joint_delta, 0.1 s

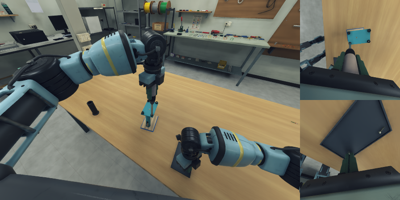R joints 78 36 -88 116 -110 98 43, 316 -165 23, -24 -18 -95, 62 -79 -1, 2. L joints 117 14 -81 80 -87 100 -55, 526 37 299, 0 -1 -100, 85 -53 0, 32. Torso joints 444. Base. Camera 175 9 601, 72 8 -69, 11 -99 0

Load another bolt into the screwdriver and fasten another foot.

R507512513521499488489498 L509494505501504507483490
